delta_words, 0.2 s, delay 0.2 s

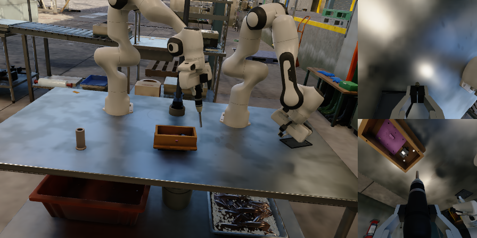R 123 412 1268, 20 98 -7, 64 -7 76, 34. L 587 629 1329, -38 91 16, -67 -39 64, 2. Camera 1460, 3 40 91, 100 -9 0

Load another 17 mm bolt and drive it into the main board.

R right 89 down 1 away 31 tipaway 2 cw 19 tipright 10 close 9 L left 45 up 11 near 17 tipnear 11 cw 26 tipleft 17 close 1
